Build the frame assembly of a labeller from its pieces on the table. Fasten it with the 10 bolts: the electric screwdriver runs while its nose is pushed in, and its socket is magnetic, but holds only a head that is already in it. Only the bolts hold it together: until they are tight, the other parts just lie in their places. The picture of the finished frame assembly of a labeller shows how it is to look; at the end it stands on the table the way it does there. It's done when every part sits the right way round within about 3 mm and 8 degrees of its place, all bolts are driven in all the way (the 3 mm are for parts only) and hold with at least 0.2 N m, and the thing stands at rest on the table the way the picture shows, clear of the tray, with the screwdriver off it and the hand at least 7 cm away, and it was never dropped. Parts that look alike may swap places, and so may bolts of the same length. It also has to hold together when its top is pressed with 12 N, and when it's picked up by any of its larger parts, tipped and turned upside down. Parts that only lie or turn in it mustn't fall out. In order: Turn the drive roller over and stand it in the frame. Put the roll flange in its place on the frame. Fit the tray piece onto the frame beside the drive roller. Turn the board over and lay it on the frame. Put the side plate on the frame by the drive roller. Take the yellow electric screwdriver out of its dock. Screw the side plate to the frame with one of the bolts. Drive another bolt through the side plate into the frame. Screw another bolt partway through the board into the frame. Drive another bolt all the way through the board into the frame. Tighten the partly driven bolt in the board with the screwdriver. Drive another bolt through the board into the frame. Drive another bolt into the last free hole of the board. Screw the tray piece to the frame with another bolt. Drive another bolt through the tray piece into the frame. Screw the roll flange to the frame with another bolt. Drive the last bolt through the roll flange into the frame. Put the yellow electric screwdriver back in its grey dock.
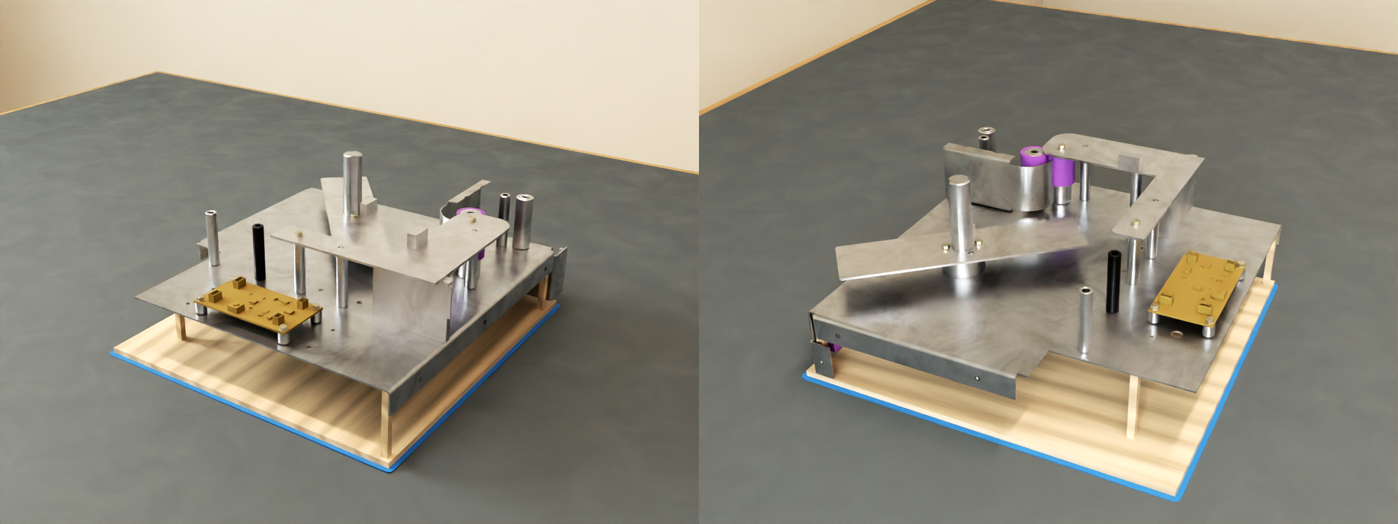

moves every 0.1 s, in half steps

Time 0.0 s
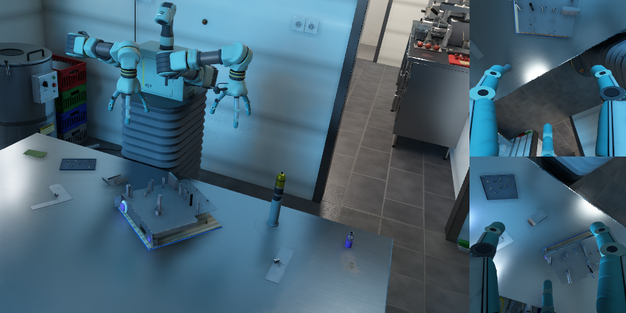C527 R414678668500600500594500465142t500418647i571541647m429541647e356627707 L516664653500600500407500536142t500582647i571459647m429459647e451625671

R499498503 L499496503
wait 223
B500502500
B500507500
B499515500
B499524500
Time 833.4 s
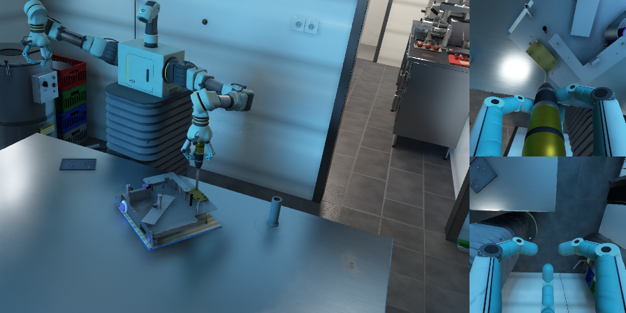C527 R294670762501600500435500576036t500474633i523513633m478513633e278640823 L487705636501600499406501465027t500520630i504476627m481508626e526661693

hold
hold
L508532498t500488492i492522489m518496491
Lt500494497i495510496m508499497
Lt500501500i499500500m500500501
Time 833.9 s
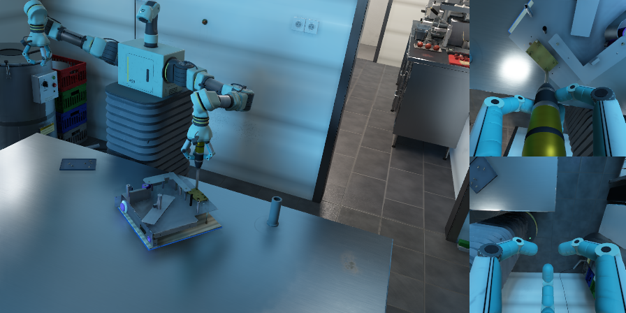C527 R294670762501600500435500576036t500474633i523513633m478513633e278640823 L487706636501600499406501465027t500520630i504476627m481508626e526661693

Lt500502500i501499500m499499500
Lt500503500i503499500m498498500
Lt500504500i503498500m498497500
Lt500509501i511499503m493488503
Lt500507502i516503505m493481506
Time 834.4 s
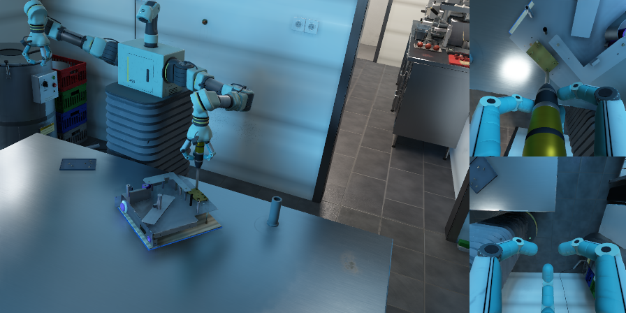C527 R294670762501600500435500576036t500474633i523513633m478513633e278640823 L487706635502600498406501465036t500526631i509474627m477505626e525661693

Li516507505m492480506
Lt500501501i509505503m497483504
Li505506501m501493501
L510532502502500495500m503499500
L512532501501500493500i502504500
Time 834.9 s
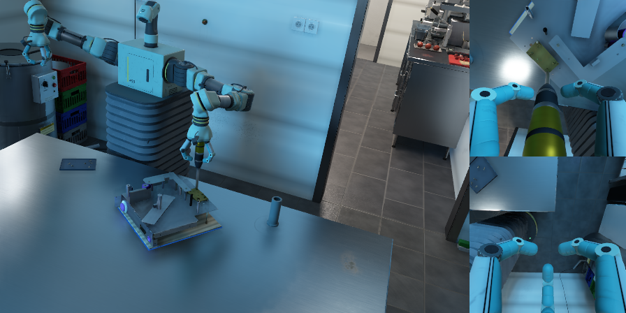C527 R294670762501600500435500576036t500474633i523513633m478513633e278640823 L488706635502600498406501465046t500530632i524482632m472484632e526661693

L512532501500500491500m502501500
Lt500501500i500502500
Lt500497500i496503500m504502500
hold
Lm504502500
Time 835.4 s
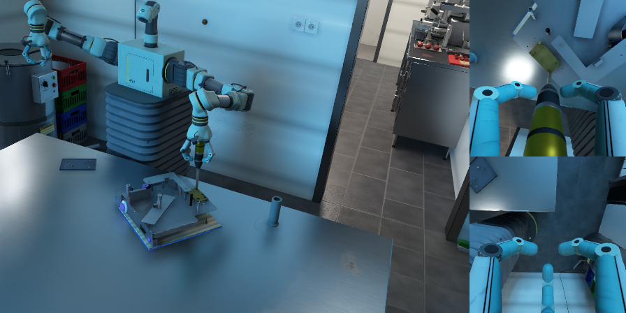C527 R294670762501600500435500576036t500474633i523513633m478513633e278640823 L488706635505600496407503465039t500528632i523487632m476486632e526661693

Lt500495500i496502500m504502500
L509532500i496502500m499500500
Lt500496500m499499500
Lt500497500i496502500
Lt500501499i499501499m502501499
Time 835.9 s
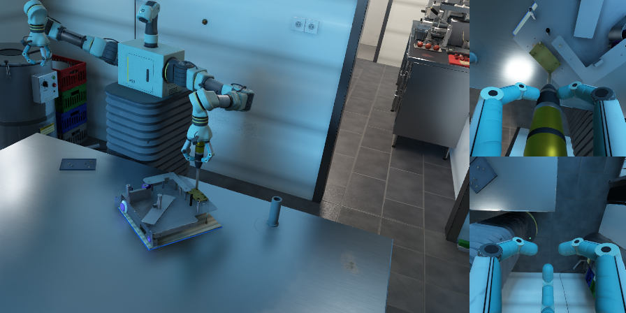C527 R294670762501600500435500576036t500474633i523513633m478513633e278640823 L488706635505600496406503465033t500523633i519489632m476486633e526661693

Lt500494496i490506494m512507494
Lt500487492i482511486m520512487
Lt500483490i478513482m524514482
hold
hold
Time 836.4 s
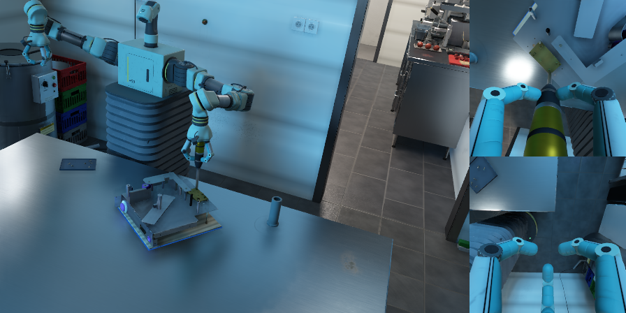C527 R294670762501600500435500576036t500474633i523513633m478513633e278640823 L488706635505600496407503465029t500522631i518490632m479488632e526661693

hold
hold
hold
hold
hold
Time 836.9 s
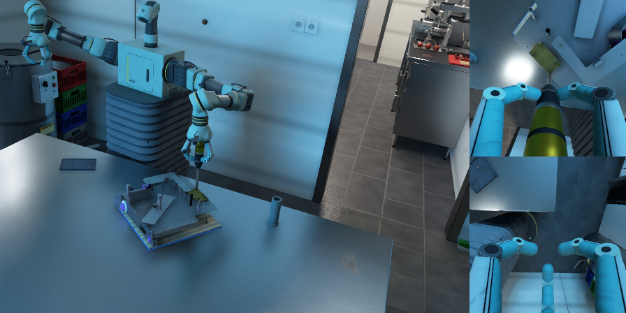C527 R294670762501600500435500576036t500474633i523513633m478513633e278640823 L488706635505600496407503465029t500522631i518490632m479488632e526661693

hold
hold
hold
hold
Le500518500
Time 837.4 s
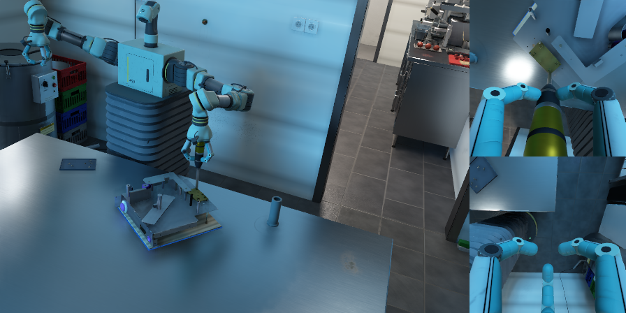C527 R294670762501600500435500576036t500474633i523513633m478513633e278640823 L488706635505600496406503465029t500522632i518490632m479488632e526661693

hold
hold
hold
hold
hold
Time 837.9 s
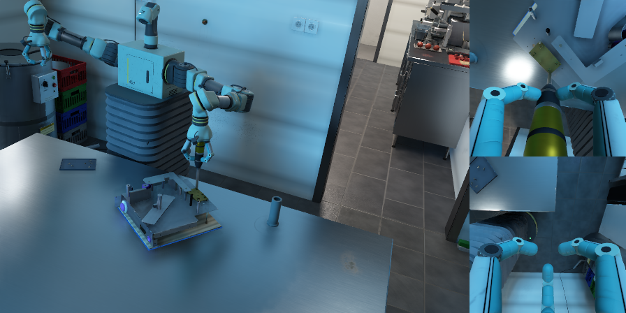C527 R294670762501600500435500576036t500474633i523513633m478513633e279641822 L488706635505600496407503465029t500522632i518490632m479488632e525662693

hold
hold
hold
hold
hold
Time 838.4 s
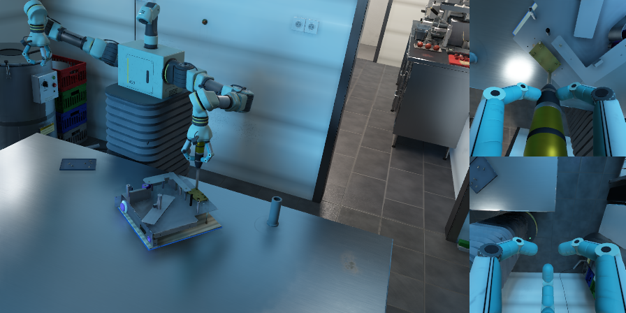C527 R294670762501600500435500576036t500474633i523513633m478513633e279641822 L488706635505600496407503465029t500522632i518490632m479488632e525662693

hold
hold
hold
hold
hold
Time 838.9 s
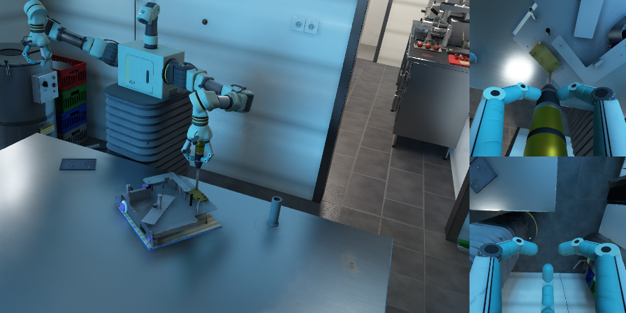C527 R294670762501600500435500576036t500474633i523513633m478513633e279641822 L488706635505600496407503465029t500522632i518490632m479488632e525662693

hold
hold
hold
hold
hold
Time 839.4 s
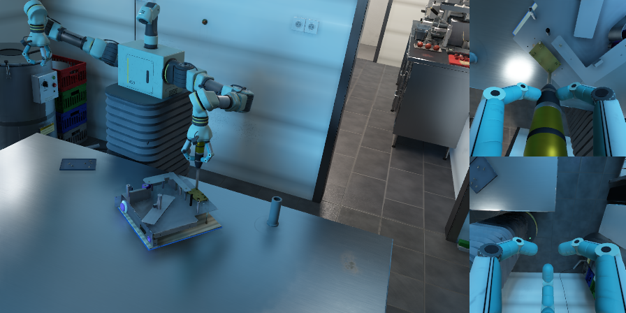C527 R294670762501600500435500576036t500474633i523513633m478513633e279641822 L488706635505600496407503465029t500522632i518490632m479488632e525662693

hold
hold
hold
hold
hold
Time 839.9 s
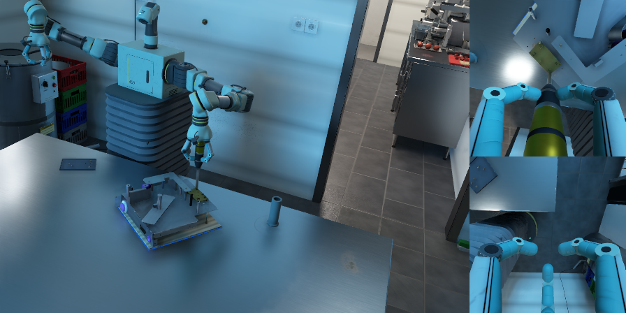C527 R294670762501600500435500576036t500474633i523513633m478513633e279641822 L488706635505600496407503465029t500522632i518490632m479488632e525662693

hold
hold
hold
hold
hold
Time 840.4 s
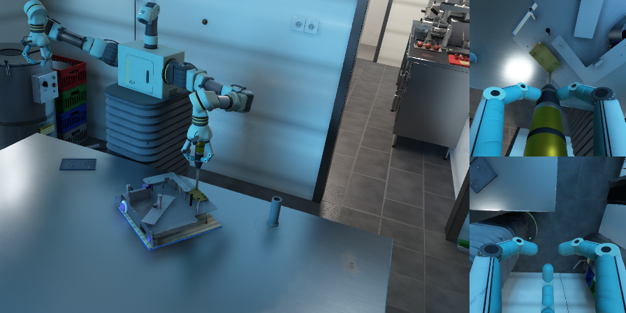C527 R294670762501600500435500576036t500474633i523513633m478513633e279641822 L488706635505600496407503465029t500522632i518490632m479488632e525662693

hold
hold
hold
hold
hold
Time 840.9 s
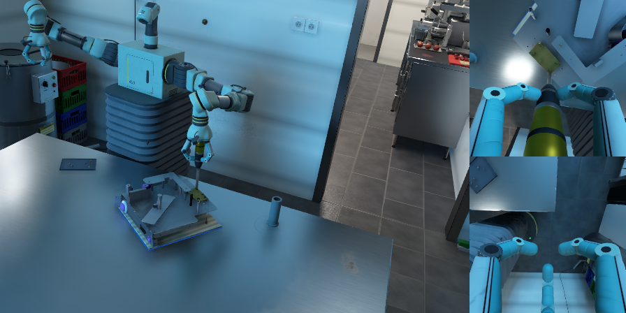C527 R294670762501600500435500576036t500474633i523513633m478513633e279641822 L488706635505600496407503465029t500522632i518490632m479488632e525662693

L507530501
L507526501
L507520501
L508508503
L508498503
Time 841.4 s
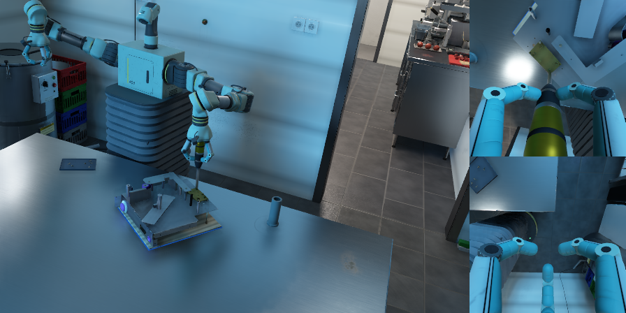C527 R294670762501600500435500576036t500474633i523513633m478513633e279641822 L488705635505600497407504465029t500522632i518491632m479488632e525662693

L508484503
L507470501
L506454495502504499500t500484489
L508442476500514500500m523512482
L510448445500532500500
